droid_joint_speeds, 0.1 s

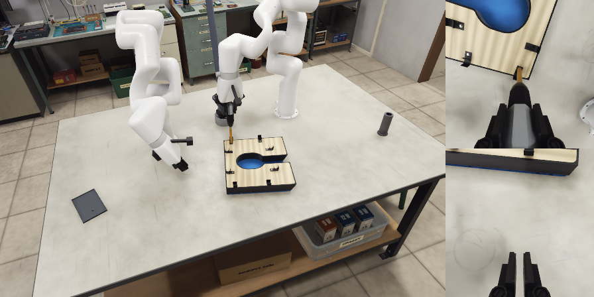R joints -23 -19 15 160 45 48 -122, 365 -299 104, 8 44 -90, 98 -19 0, 8. L joints 49 -11 15 128 4 63 61, 236 -44 231, -2 -2 -100, 0 -100 2, 29. Camera 1276 -384 923, -74 21 -64, 32 95 -6

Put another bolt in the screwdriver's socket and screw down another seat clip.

[0.00, 0.00, 0.00, 0.00, 0.00, 0.00, 0.00, 0.90, 0.00, -0.02, 0.00, -0.01, 0.00, 0.03, 0.00, 0.99]
